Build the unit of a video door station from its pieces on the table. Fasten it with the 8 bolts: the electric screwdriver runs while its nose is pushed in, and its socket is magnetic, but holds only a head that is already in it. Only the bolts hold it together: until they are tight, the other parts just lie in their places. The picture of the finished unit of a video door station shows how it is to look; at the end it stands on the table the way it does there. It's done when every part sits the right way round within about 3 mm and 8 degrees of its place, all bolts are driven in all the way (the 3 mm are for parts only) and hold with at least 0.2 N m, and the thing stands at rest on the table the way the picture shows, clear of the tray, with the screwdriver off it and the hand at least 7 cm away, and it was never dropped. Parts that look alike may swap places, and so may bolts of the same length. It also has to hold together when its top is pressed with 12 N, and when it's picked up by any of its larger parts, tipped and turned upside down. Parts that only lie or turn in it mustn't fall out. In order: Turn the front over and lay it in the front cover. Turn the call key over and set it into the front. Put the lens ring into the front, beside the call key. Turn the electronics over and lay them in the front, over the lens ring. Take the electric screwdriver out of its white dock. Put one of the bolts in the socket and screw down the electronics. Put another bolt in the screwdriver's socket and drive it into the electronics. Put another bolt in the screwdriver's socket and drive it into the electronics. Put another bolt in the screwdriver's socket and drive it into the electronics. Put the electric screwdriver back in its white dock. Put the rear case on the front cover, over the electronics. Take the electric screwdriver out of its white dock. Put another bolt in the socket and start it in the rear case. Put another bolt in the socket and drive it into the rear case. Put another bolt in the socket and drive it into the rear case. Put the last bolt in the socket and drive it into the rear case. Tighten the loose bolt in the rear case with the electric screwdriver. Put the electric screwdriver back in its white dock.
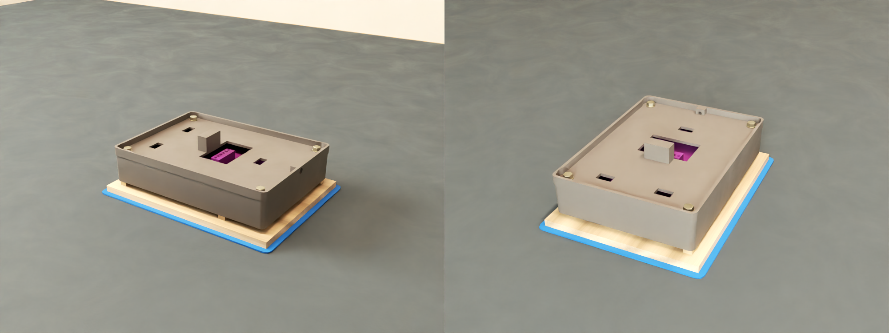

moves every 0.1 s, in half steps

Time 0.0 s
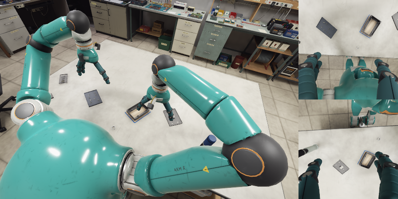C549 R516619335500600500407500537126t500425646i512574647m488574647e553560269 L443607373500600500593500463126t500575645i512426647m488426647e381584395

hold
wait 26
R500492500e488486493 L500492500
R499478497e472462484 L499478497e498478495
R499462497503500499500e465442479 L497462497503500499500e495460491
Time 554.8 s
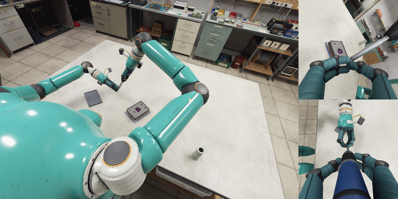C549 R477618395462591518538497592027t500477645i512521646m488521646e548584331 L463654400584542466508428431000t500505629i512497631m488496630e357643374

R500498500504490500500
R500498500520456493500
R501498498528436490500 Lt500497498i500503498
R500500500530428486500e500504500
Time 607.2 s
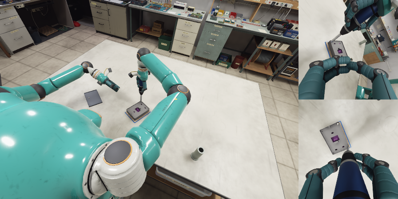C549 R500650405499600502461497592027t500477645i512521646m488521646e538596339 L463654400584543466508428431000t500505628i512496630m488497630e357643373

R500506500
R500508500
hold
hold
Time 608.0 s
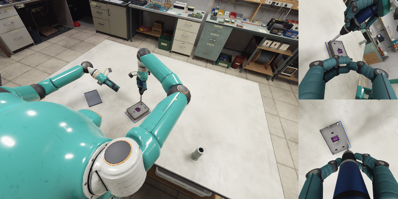C549 R500651405499600502461497592027t500477645i512521646m488521646e538597339 L463654400584543466508428431000t500505628i512496630m488497630e357643373

hold
hold
hold
hold
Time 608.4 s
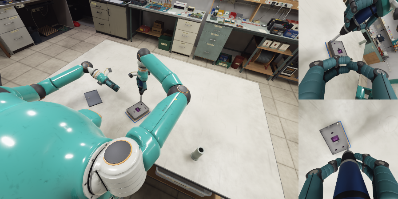C549 R500651405499600502461497592027t500477645i512521646m488521646e538597339 L463654400584543466508428431000t500505628i512496630m488497630e357643373

hold
R500508500
hold
hold
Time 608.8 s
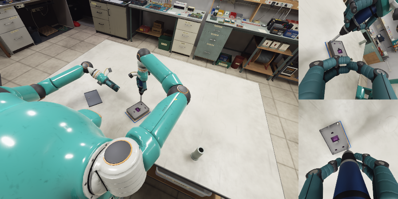C549 R499651405499600502460497592027t500477645i512521645m488522646e538597339 L463654400584543466508428431000t500505628i512496630m488497630e357643373

hold
hold
hold
hold
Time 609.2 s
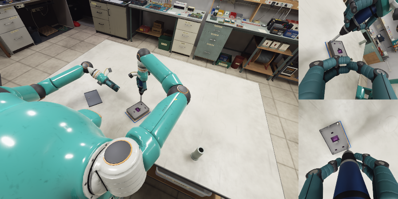C549 R499651405499600502461497592027t500477645i512521646m488522646e538597339 L463654400584543466508428431000t500505628i512496630m488497630e357643373

R500506500500500500500
hold
hold
hold
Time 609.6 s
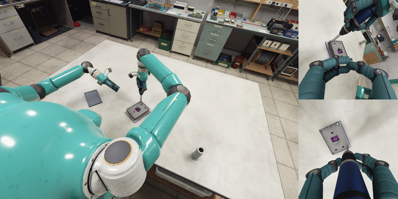C549 R499651405499600503461497592027t500477645i512521646m488521646e538597339 L463654400584543466508428431000t500505628i512496630m488497630e357643373

hold
R500508500
hold
hold
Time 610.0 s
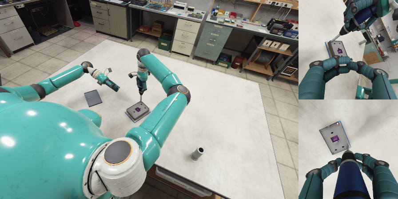C549 R499651405499600503461497592027t500477645i512521646m488521646e538597339 L463654400584543466508428431000t500505628i512496630m488497630e357643373

hold
hold
hold
hold
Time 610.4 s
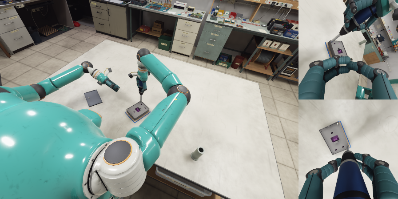C549 R499651405499600503461497592027t500477645i512521646m488521646e538597339 L463654400584543466508428431000t500505628i512496630m488497630e357643373

hold
hold
hold
hold
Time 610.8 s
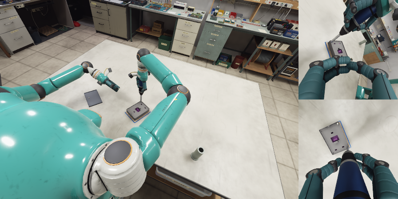C549 R499651405499600503461497592027t500477645i512521646m488521646e538597339 L463654400584543466508428431000t500505628i512496630m488497630e357643373

hold
hold
hold
hold
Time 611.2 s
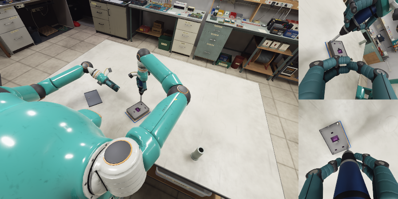C549 R499651405499600503461497592027t500477645i512521646m488521646e538597339 L463654400584543466508428431000t500505628i512496630m488497630e357643373

hold
hold
hold
hold
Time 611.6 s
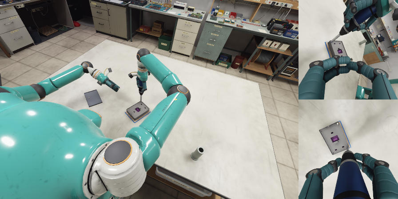C549 R499651405499600503461497592027t500477645i512521646m488521646e538597339 L463654400584543466508428431000t500505628i512496630m488497630e357643373

hold
hold
hold
hold
